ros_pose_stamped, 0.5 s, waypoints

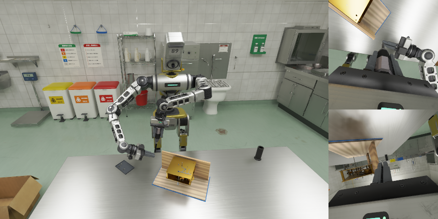R 422 -172 857, 0 92 -40, -100 0 0, 3. L 430 -137 1023, 1 -15 -99, 0 -99 15, 33. Base. Camera 1336 -185 1650, -89 9 -44, 10 99 0
right_pose: {position: {x: 0.4222, y: -0.1718, z: 0.8573}, orientation: {x: -0.592, y: 0.591, z: 0.387, w: 0.389}}
right_gripper: {position: 0.0026}
left_pose: {position: {x: 0.4297, y: -0.1370, z: 1.0228}, orientation: {x: 0.997, y: 0.001, z: 0.007, w: 0.076}}
left_gripper: {position: 0.0326}
base: {forward: 0.0000, left: 0.0000, turn_left: 0.000}

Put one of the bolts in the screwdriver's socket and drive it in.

right_pose: {position: {x: 0.4225, y: -0.1710, z: 0.8583}, orientation: {x: -0.592, y: 0.590, z: 0.387, w: 0.389}}
right_gripper: {position: 0.0054}
left_pose: {position: {x: 0.4297, y: -0.1370, z: 1.0188}, orientation: {x: 0.997, y: 0.001, z: 0.007, w: 0.077}}
left_gripper: {position: 0.0227}
base: {forward: 0.0000, left: -0.0001, turn_left: 0.000}
